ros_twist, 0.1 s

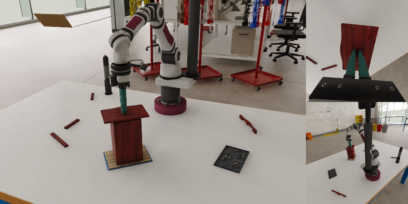R 475 -7 208, 0 0 -100, 76 65 0, 7. Camera 1274 463 649, -83 -37 -41, -40 92 -2

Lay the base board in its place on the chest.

twist: {linear: {x: 0.000, y: 0.000, z: -0.013}, angular: {x: 0.00, y: 0.00, z: 0.00}}
gripper: {position: 0.000}
